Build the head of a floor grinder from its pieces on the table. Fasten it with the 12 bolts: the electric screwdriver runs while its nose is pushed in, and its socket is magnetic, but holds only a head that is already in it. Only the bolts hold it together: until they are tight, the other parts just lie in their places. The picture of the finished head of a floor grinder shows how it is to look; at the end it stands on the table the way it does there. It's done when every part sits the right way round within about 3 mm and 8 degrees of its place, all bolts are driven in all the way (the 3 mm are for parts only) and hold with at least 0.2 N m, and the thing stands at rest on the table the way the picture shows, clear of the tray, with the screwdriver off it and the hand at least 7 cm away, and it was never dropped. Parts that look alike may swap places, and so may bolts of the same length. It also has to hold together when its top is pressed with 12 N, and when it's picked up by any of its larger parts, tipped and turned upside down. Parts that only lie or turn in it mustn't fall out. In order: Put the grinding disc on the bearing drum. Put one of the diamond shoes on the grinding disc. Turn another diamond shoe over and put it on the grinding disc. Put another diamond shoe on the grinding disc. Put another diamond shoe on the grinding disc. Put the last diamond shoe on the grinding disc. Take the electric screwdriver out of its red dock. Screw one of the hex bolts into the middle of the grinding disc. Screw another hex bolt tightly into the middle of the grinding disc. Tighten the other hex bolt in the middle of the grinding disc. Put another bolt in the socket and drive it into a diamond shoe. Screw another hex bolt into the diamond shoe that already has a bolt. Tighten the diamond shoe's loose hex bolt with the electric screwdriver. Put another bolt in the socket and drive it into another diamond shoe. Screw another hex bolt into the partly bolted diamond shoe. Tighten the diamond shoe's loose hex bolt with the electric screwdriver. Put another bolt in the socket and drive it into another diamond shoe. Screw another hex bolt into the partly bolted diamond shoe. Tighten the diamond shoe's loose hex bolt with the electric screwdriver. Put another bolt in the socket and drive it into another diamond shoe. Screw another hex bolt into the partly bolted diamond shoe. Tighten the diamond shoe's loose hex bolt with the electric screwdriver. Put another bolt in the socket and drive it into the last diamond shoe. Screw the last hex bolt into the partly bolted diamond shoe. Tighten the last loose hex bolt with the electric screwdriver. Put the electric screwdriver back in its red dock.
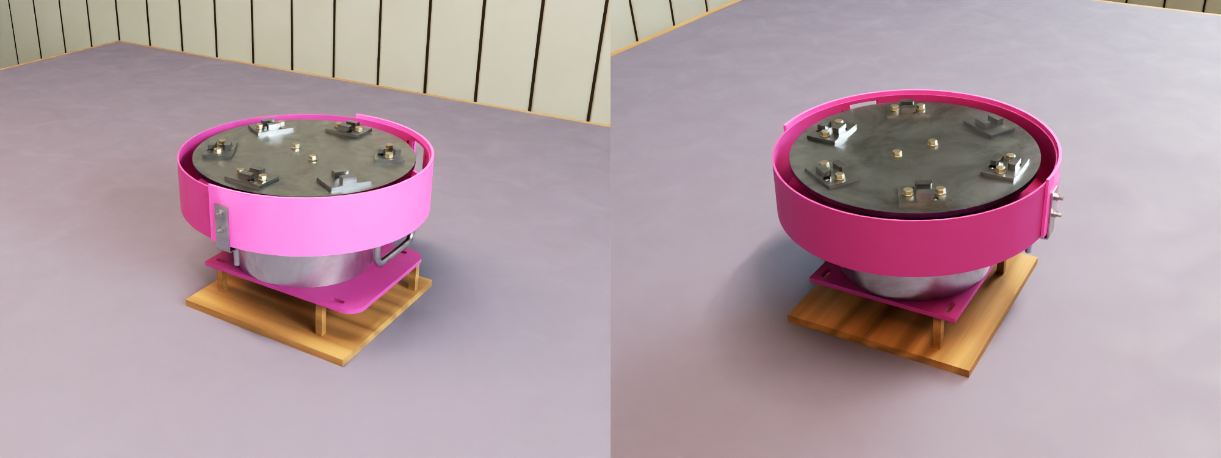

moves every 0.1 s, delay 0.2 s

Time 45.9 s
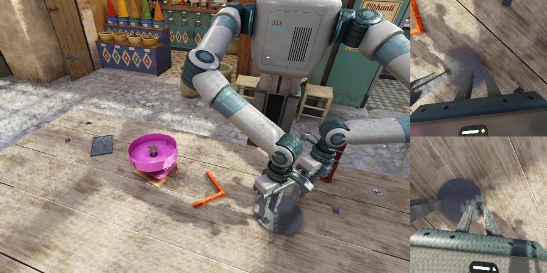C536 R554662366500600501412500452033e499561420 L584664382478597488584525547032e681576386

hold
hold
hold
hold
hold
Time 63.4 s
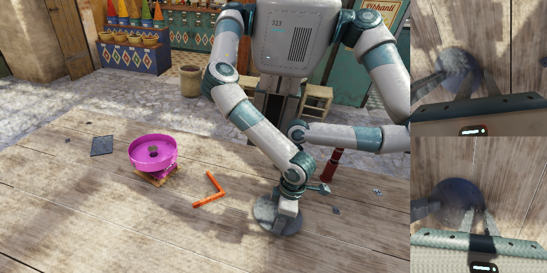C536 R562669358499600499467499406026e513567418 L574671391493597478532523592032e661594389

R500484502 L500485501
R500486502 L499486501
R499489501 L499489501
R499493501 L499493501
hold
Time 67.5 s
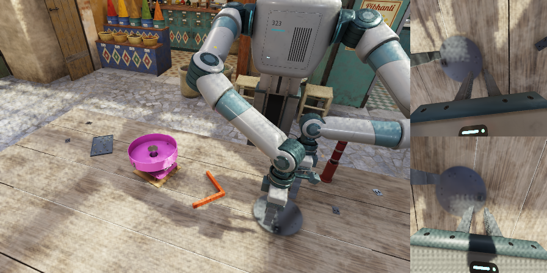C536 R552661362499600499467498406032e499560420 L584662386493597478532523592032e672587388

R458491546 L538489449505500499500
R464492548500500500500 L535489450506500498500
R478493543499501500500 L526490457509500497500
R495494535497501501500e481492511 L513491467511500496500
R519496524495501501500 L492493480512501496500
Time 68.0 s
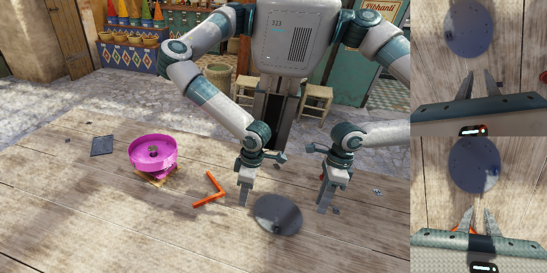C536 R534657378499600498467498406032e476554430 L601659367494598483532518593032e688577389

R538499516494500502500 L471496490511501496500
R553503510493500503500 L452499496
R560505507491500503500 L440500498504500498500e437505481
R563505506490500503500e551511475 L434501498
R563504506490500503500 L432502498
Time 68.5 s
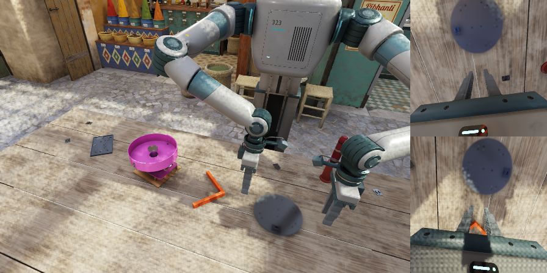C536 R542656388497600491467491406032e476553430 L597657358499600499533502594032e677574384

R559505505491500503500 L435505499
R552508505492500503500 L441508499
R539513504494500502500 L454512500
R526516504495500501500 L467515501
R514515503 L482515501
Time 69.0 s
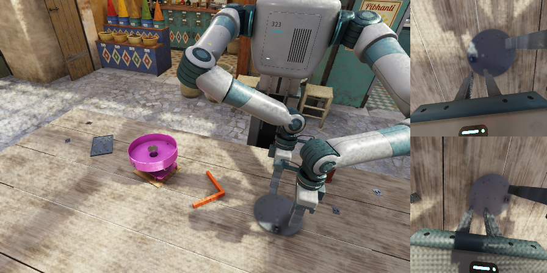C536 R567659389492597479467477408032e497558420 L571658358501600500533499594032e651577379

R507512503 L491512501
R503507502 L497508501499500501500
hold
R500501501 L500501501
hold
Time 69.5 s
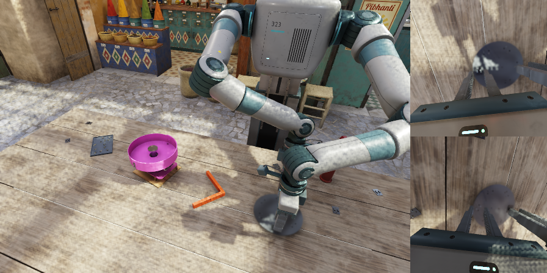C536 R574665390490596474467473409032e505564419 L562664358500600500533500594032e642580381

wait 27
R499500502 L500500501
R499502502 L500501501
R499504502 L500503502
R499506502 L500505502
R499507502 L500507502
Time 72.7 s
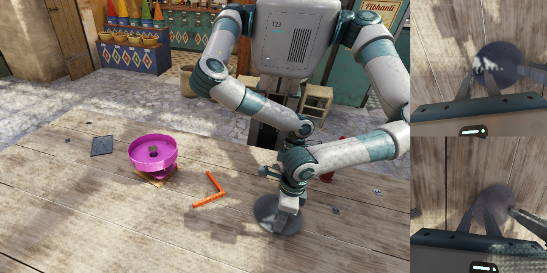C536 R574666390491596474468473409032e504564419 L562665358500600500533500594032e642580381

R500507501 L499507501
R500506501 L499506501
R500505501 L499505501
R499505502 L500504501
R499505502 L500503501
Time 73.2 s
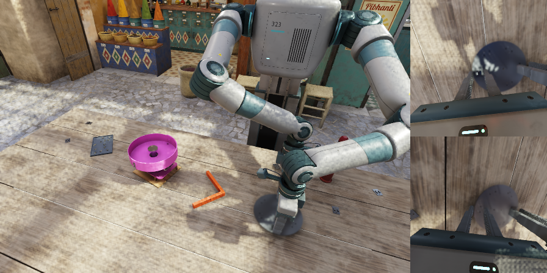C536 R574669390491596474468473409032e505566420 L562668358500600500533500594032e642582381

R499504502
R500503501
R500502501
hold
hold
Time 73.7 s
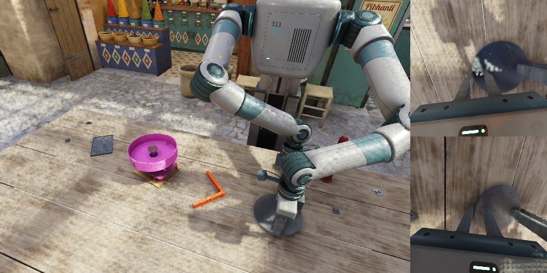C536 R573671390491596474468473409031e505568420 L562669358500600500533500594032e642583382

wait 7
L500500501
L500501501
L500502501
L500503501
hold
L500502501
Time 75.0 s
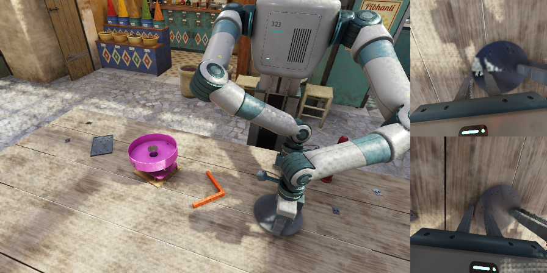C536 R573671390491596475468473409031e505568420 L562670358500600500533500594032e642583382

L500502501
R500499501 L500499501
hold
hold
hold
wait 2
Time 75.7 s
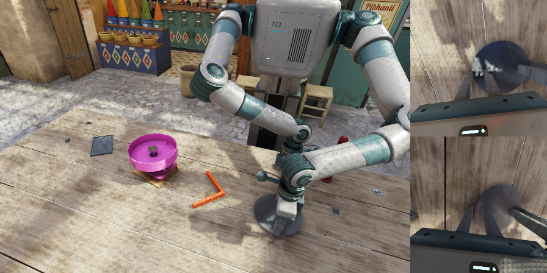C536 R573671390491596474468473409031e505568420 L562670358500600500533500594032e642583382

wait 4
L500498501
R500499500 L500497501
L500497501500500500496
hold
L500498501500500500480
hold
hold
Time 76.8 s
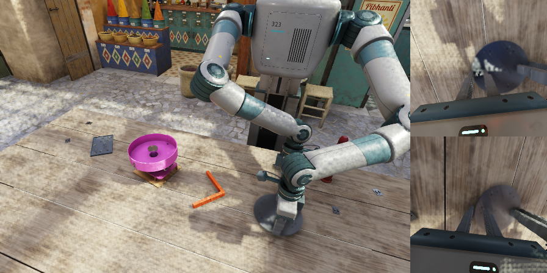C536 R574671390491596474468473409032e505568420 L562670358500600500533500594018e642583382

L500499501499500500492
L500499501499500500492
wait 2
R500500500
R499500498
R499500497
R498500495
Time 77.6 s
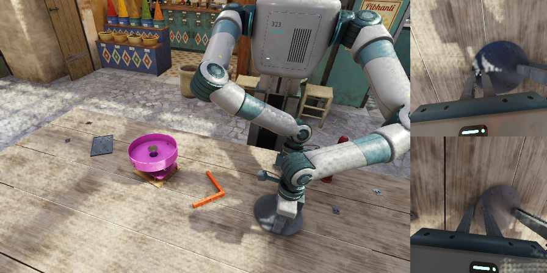C536 R573671390491596474468473409032e505568420 L562670358500600500533500594016e642583382

R498500495
R498500494
R497500494
R497500493
R497500493
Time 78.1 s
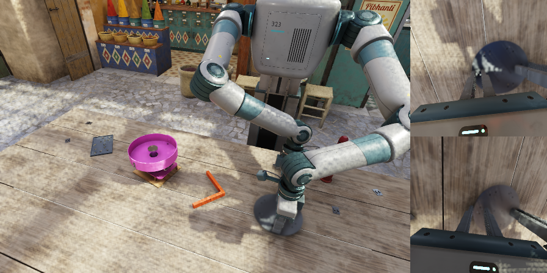C536 R573671389491596475468474409033e505568420 L562670358500600499533501594016e642583382

hold
hold
R497500495 L500499503
hold
hold
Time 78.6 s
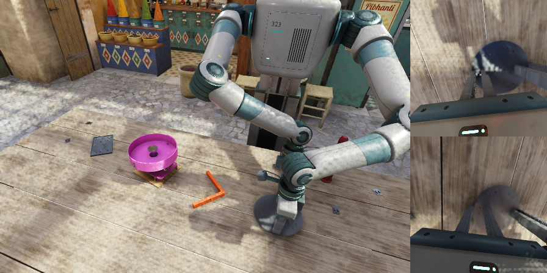C536 R573671388491597476468475409034e505568420 L562670357500600499533502594016e642583382

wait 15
R497498495 L500498503
R497496495 L500496503
R497493495 L500492504
R497488496 L500489505
R497483497 L500485506
R497480497 L500480506
R497477497498498501500 L501476505502498499500
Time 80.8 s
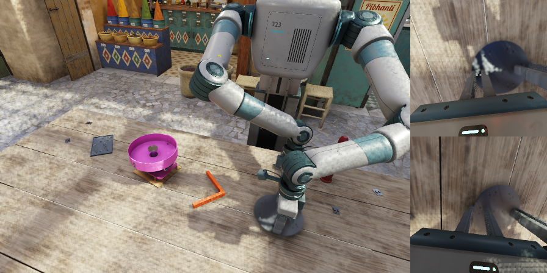C536 R573669387491597476468474409034e505567420 L562668357500600498533502594016e642582381

R496473497498496500500 L503473504502497499500
R495468497498493500500 L504468504502494499500
R493463498498491500500 L505464504502491500500
R491459498498489501500 L505459504501489500500
R491456499499488501500e484463500 L506457504502488500500
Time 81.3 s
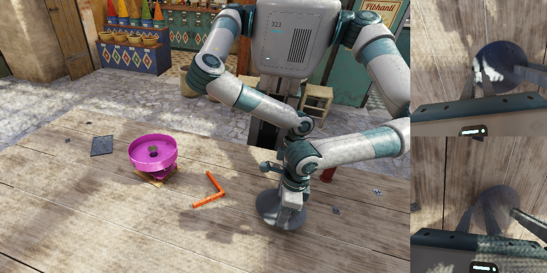C536 R572659388493597475474474407034e501559419 L563657356500600498527502596016e645576379

R491455498499487501500 L506456504502487500500
R490456499499487501500 L507457505502487500500
R489459501498485500500 L507461507501485499500
R487464503498484500500 L507465510501484499500
R485471507498481500500 L506473515501482500500
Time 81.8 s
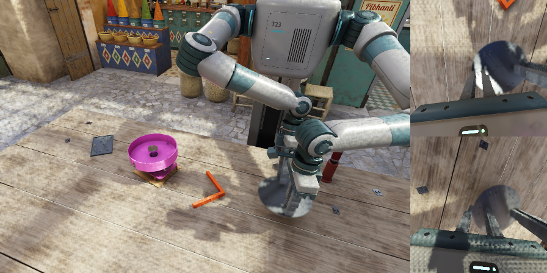C536 R569642389498597475491475404034e493545420 L566640356500600498509502600016e649569377

R483477511498479500500 L505479520502480500500
R481482513498477500500 L505484525502478500500
R481486515498476500500e470482515 L506488528502477500500
R482489514499477500500 L505490528501478500500e505505502
R485491512499480500500 L504491526501480500500
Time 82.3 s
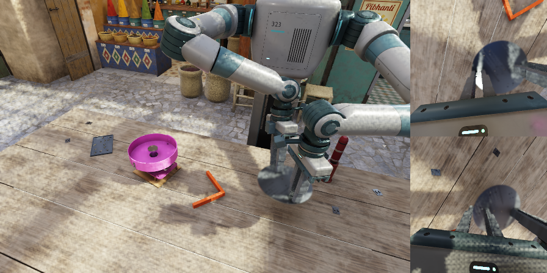C536 R563634393505597475516474405034e484538424 L569633361501600498483502598016e652567376

R489494509499484500500 L502494522502485500500
R492493505498489500500 L501494517502489500500
R496494502498493500500
hold
hold
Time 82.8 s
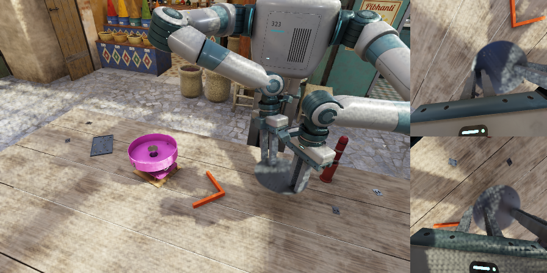C536 R558632398511597477539474411034e475533430 L571631368502600498459502591016e654568377

R501497498
hold
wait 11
B500499500
B500494500
B500484500
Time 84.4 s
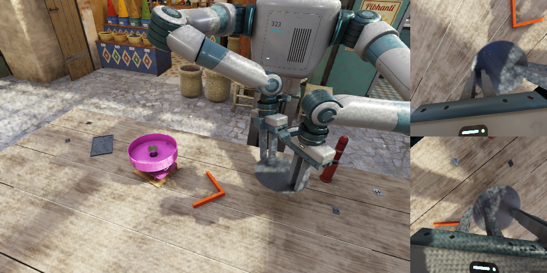C536 R557632398511597477541474412034e474533430 L571630369502600499458502591016e654568377

B500473500
B499463500
B499454500
B499446500
B500440500
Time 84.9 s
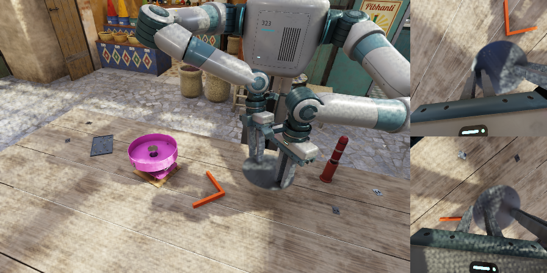C536 R545632403511597477541474412034e464532434 L559631373502600499458502591016e644568381

B500436499
B499433499
B499432500
B499433500
B500436499
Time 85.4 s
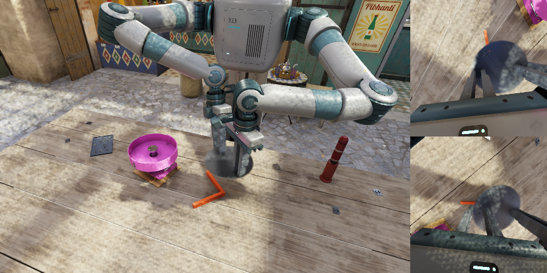C536 R509632416511597477540474412034e426533448 L523631386502600499458502591016e606568395

B500441499
B500447500
B499455500
B499464500
B499474500
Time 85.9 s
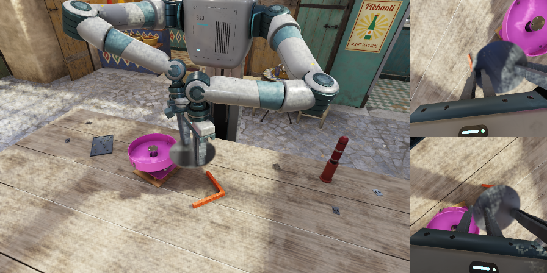C536 R482632426511597477540474412034e402533457 L496630396502600499458502591016e582568403

B500484500
hold
hold
hold
hold
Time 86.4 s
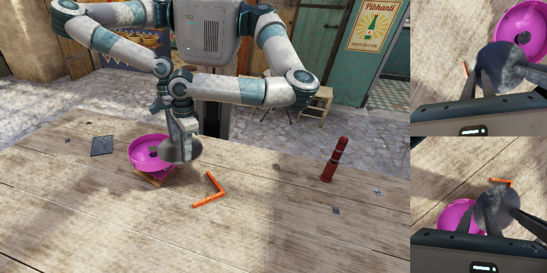C536 R473632429511597477540474412034e390533461 L487630399502600499458502591016e570568408

hold
hold
hold
hold
hold
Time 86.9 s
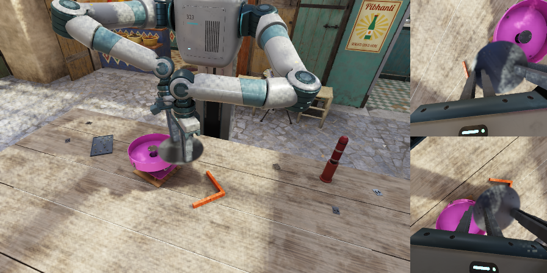C536 R473632429511597477540474412034e390533461 L487630399502600499458502591016e570568407

hold
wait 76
R498497499 L495498506
R494498501 L490498508
R486498505 L482499512
R478499509 L475500515
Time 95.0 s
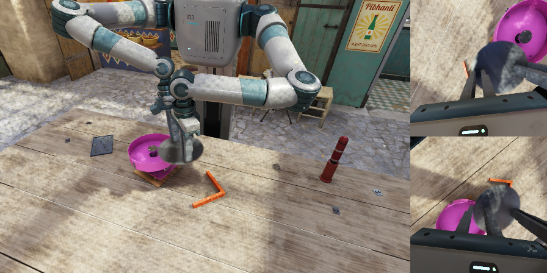C536 R473632429511597477540474412034e390533461 L487630399502600499458502591016e570568407

R470499513 L467500519
R464500515 L461501521
R461500516499501500500e465498528 L457501522
R460500516 L456501522
R461501516 L458501522
